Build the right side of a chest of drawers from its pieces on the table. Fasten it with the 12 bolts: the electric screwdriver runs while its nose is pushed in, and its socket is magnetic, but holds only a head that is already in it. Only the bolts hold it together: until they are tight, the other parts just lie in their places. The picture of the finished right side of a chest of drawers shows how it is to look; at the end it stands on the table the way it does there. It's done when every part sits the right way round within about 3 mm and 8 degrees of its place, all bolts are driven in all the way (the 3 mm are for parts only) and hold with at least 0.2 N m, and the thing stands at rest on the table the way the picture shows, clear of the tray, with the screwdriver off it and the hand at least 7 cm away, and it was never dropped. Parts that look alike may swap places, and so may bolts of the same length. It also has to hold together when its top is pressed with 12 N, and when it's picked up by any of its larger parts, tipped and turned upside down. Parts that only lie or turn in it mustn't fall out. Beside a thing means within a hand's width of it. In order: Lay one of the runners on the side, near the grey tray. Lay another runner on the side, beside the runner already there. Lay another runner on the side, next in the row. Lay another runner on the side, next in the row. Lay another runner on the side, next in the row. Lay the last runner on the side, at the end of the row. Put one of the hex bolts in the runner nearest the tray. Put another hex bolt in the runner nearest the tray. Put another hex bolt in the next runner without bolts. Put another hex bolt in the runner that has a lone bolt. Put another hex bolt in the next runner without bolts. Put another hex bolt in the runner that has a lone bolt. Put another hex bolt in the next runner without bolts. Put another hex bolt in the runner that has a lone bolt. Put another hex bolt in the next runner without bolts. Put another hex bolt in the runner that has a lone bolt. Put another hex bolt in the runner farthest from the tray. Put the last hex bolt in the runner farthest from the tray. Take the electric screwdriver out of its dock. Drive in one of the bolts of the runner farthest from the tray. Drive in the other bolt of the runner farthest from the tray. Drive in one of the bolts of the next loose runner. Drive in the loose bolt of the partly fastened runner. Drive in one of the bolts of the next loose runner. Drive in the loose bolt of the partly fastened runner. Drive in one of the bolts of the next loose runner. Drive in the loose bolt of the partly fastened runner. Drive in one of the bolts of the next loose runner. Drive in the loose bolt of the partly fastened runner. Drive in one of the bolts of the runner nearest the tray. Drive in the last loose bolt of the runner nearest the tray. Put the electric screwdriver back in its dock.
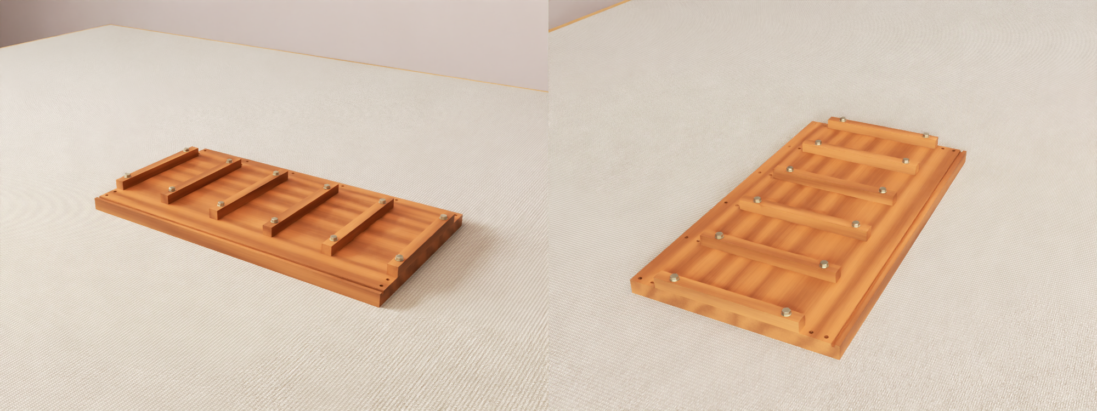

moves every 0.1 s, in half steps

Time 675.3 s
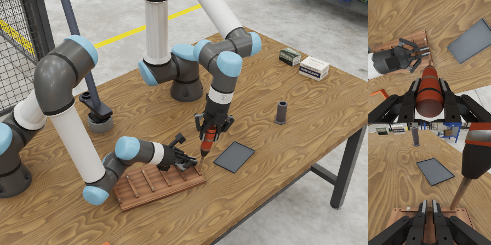C538 R503771540575556534541500409010 L517735530479598495596522516037

L486500500500500492500
L479498498501500484500
L475500497503500480500
L475502497503500480500
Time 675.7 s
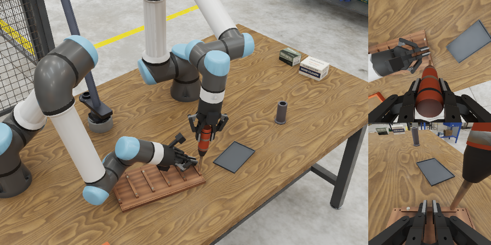C538 R503771540575556534541500409010 L513734530489599496598512517037

L476504498502500482500
L482506498501500484500
L492510500
L500510500
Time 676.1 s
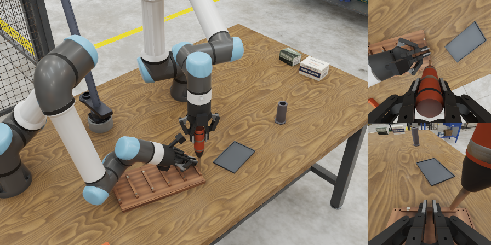C538 R503771540575556534541500409010 L509735530500600497599501517037

L501510501
L500508500
L500508500
hold
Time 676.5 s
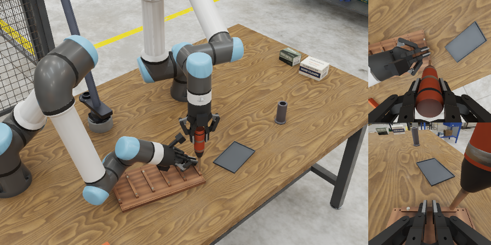C538 R503771540575556534541500409010 L509735530499600497599501517037

L499508499
hold
L500508500
L500508500
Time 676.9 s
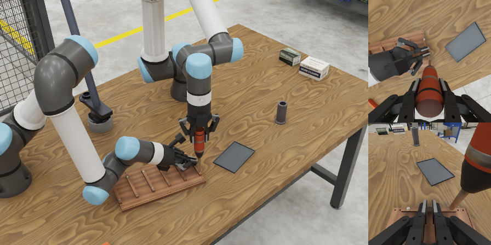C538 R503771540575556534541500409010 L509736529500600498599501517037

L500510500
hold
L500510500
hold
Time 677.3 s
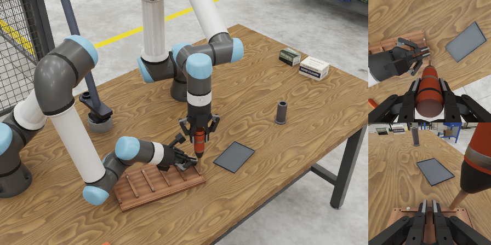C538 R503771540575556534541500409010 L509736529500600498599501517037

L500512500
hold
hold
L500512500
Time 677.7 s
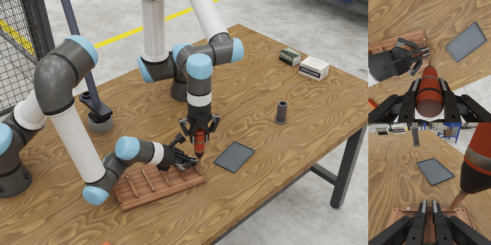C538 R503771540575556534541500409010 L509736529500600498599501517037

hold
L500512500
hold
L497514500
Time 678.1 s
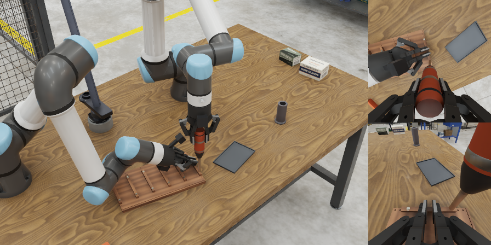C538 R503771540575556534541500409010 L509736529499600498599501517037

hold
hold
L500516500
hold
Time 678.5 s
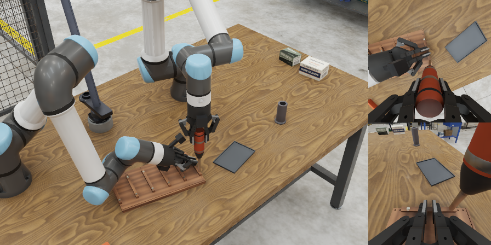C538 R503771540575556534541500409010 L509736529500600498599500517037

hold
hold
hold
hold
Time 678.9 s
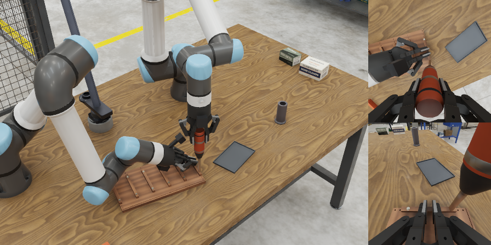C538 R503771540575556534541500409010 L509736529500600498599501517037

hold
hold
hold
hold
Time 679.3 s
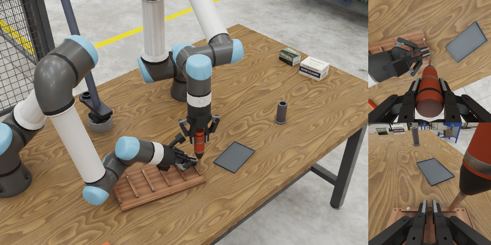C538 R503771540575556534541500409010 L509737529500600498599501517037

hold
hold
hold
hold
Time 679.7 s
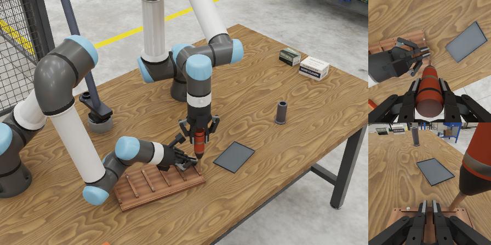C538 R503771540575556534541500409010 L509737529500600498599501517037

hold
hold
hold
hold
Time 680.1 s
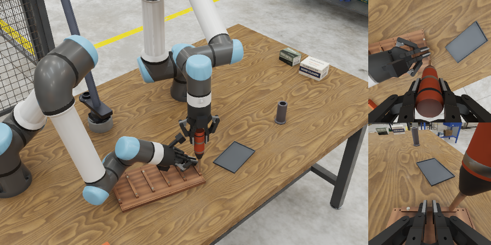C538 R503771540575556534541500409010 L509737529500600498599501517037

hold
hold
hold
hold
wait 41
